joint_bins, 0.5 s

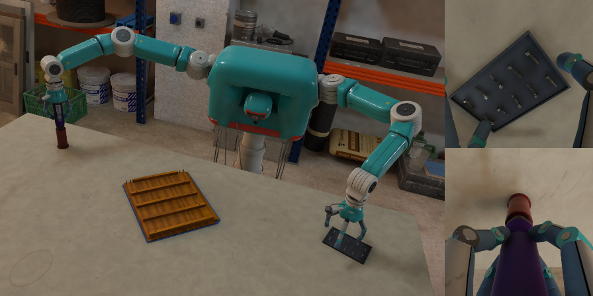R joints 59 101 -92 54 -56 71 -79, 293 -783 145, 0 0 -100, -79 -62 0, 29, tips 0 -21 123, 21 0 123, 0 22 122, -21 0 123. L joints 82 68 -101 91 -83 61 -71, 486 381 56, 0 1 -100, -31 -95 -1, 96, tips 0 56 124, 96 0 109, 0 -54 124, -96 0 109. Torso joints 412. Base. Camera 1486 69 915, -84 -12 -53, -21 97 12

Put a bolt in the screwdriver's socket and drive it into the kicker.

128 128 128 128 128 128 128 29 128 128 128 128 128 128 128 128 128 128 128 128 120 121 127 122 126 122 131 129 128 118 128 128 128 128 128 141 120 128 128 128 128 128 128 128
